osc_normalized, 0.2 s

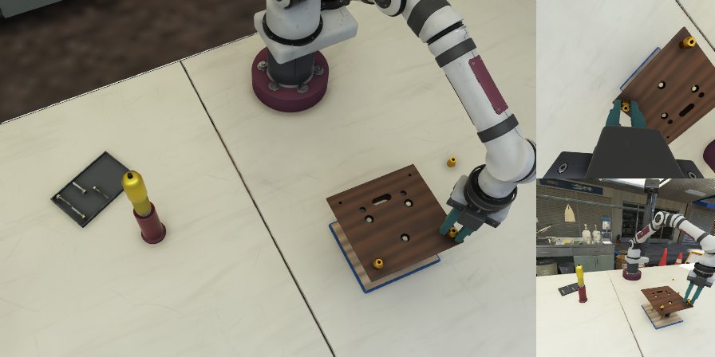R 499 56 127, -4 -3 -100, -82 -58 5, 16. Camera 719 -395 1005, -45 21 -87, 43 90 0

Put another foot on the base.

[-0.002, 0.001, -0.008, 0.000, 0.000, 0.000, 0.69]
